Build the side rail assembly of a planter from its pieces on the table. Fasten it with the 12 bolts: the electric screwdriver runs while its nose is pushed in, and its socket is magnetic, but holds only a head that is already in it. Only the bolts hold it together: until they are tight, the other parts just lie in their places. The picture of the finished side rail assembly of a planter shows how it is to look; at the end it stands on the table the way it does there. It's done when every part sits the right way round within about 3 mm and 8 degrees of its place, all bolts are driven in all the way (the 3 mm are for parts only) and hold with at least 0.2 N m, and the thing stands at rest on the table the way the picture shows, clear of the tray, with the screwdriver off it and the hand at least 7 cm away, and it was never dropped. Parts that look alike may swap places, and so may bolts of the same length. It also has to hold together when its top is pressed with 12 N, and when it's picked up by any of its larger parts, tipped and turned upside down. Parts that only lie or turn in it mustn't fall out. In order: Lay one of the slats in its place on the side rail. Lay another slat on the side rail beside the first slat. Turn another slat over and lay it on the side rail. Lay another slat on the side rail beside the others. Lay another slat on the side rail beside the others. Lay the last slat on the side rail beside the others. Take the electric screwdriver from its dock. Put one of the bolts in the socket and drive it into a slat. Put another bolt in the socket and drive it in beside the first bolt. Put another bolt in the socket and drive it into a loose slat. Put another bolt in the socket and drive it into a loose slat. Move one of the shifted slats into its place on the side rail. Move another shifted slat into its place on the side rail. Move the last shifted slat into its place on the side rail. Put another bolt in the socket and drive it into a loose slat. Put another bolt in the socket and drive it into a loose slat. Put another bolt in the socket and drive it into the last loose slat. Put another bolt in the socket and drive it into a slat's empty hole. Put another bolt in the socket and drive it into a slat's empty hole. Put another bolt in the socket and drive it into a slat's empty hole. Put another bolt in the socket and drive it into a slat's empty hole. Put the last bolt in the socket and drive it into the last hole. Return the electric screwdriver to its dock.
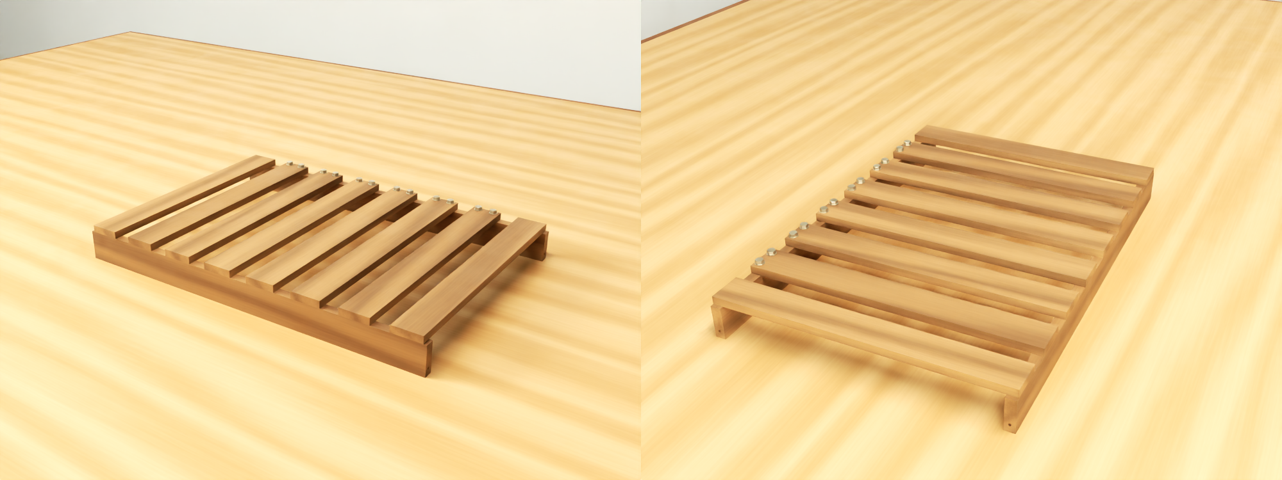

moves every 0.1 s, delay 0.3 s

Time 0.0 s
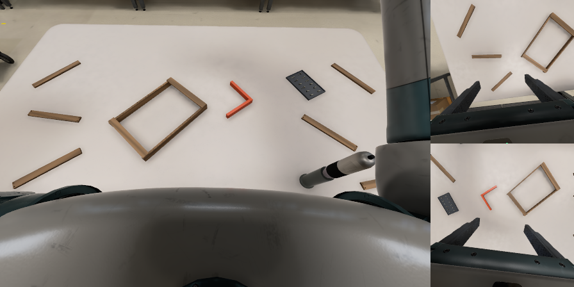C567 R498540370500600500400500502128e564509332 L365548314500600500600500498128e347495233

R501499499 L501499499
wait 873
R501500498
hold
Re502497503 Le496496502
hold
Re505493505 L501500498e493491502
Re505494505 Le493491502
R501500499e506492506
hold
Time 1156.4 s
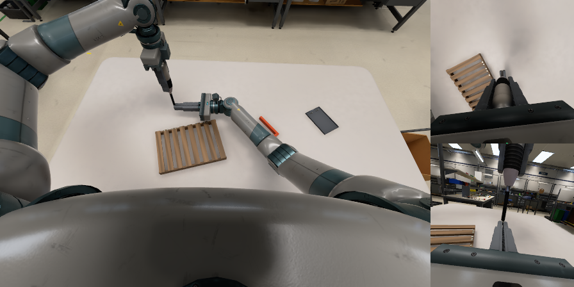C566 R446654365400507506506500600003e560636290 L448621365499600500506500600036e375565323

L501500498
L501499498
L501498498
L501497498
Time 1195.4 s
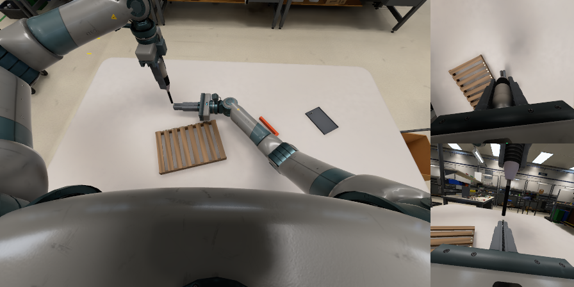C566 R446654365400506506506500600002e560636291 L446617365500600500506500600036e374561322

L502504499
L501504499
L501505499
L501506499
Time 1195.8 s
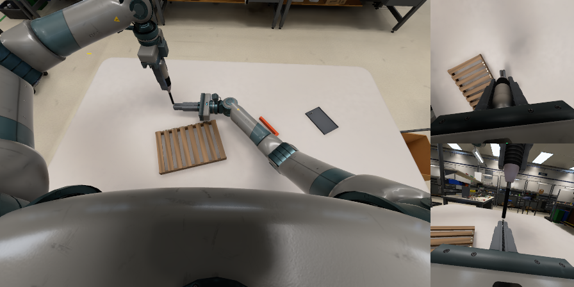C566 R446654365400506506506500600002e560636291 L447619365500600500506500600036e375562322

L501507499
L501506499
R500496499500500501507 L501505499
hold
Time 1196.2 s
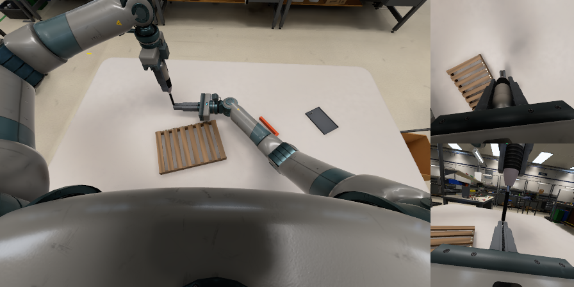C566 R446654365400506506506500600003e560636291 L447621365499600500506500600036e375563322

hold
L501501498500501500500
L501500498
L501498498
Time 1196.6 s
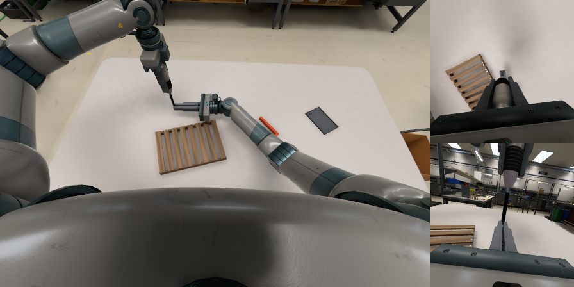C566 R446654365400507506506500600003e560636291 L447622365499600500506500600036e375564322

hold
L501497498
hold
hold
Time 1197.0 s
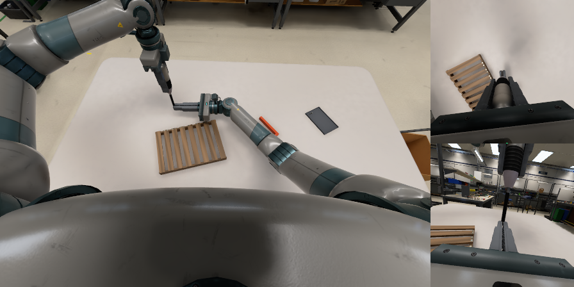C566 R445654365400507507507500600003e560636291 L447622365500600500507500600036e375564322

hold
L501499499
hold
hold
Le503509500
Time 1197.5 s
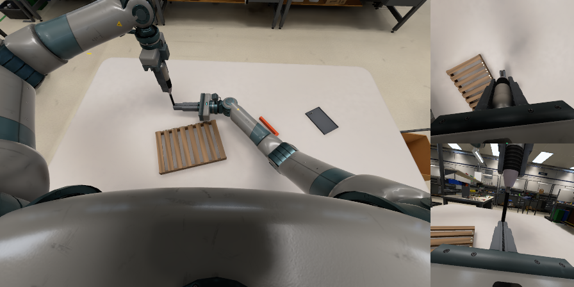C566 R445654365400506506506500600002e560636291 L447621365500600500507500600036e375563322

hold
hold
hold
hold
hold
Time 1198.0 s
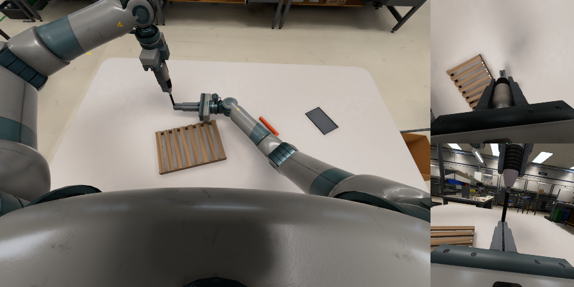C566 R445654365400506506506500600002e560636291 L447621365500600500507500600036e375565322

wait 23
R501498499501500501515
R501498499501500501513
hold
R502500498500500500500
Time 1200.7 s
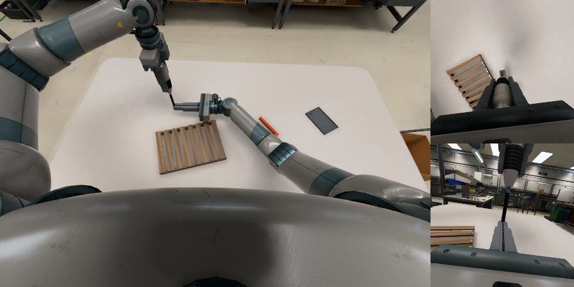C566 R445654365400506506506500600009e560636291 L447622365500600500507500600036e375566322

hold
hold
R504499499
R508498499
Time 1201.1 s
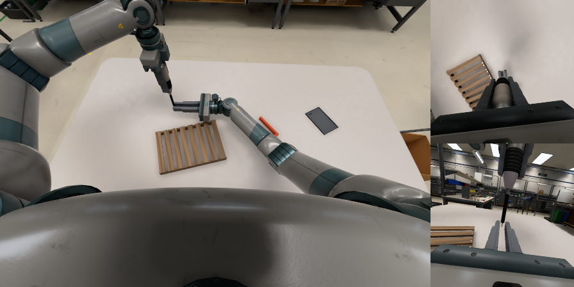C566 R446654365400505506506500600015e560636291 L447622365499600500507500600036e375566322

R517497499
R528496498
R541495498495500498500 L504498496
R553497498488501494500 L509498492
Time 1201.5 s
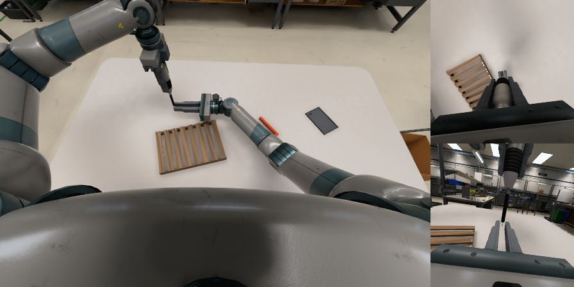C566 R447654365400506506506500600015e560636291 L447622365500600500507500600036e375566322

R562499499479502490500 L517498484
R566502500472504487500 L527497475
R569504501468505485497 L535498467
R572506502467507483500 L541502462500499500500
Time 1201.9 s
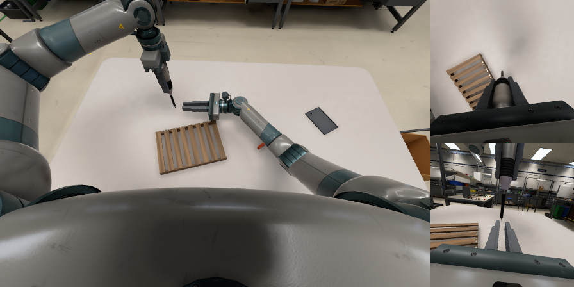C566 R462653364401511507508509599015e575635290 L449622364500600500507500600036e376566322

R574506502467509483500 L538509465
R573507501467511483500 L531516472
R572507499467513483500 L520522481
R570507500468514483500 L511525489
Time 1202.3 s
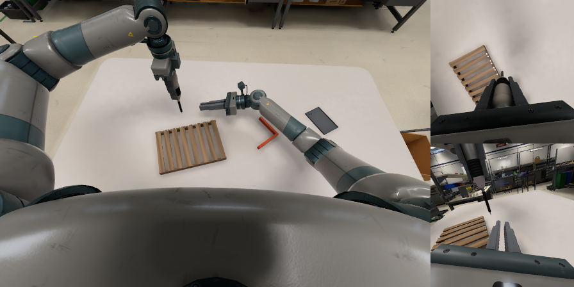C566 R483655365405530506519541589012e597625292 L460623353499600501506499600036e381569325

R571506500469516482500 L504524494
R572504501469517482503 L501520497
R574504501470519482500 L500513498
R574505502471520482497
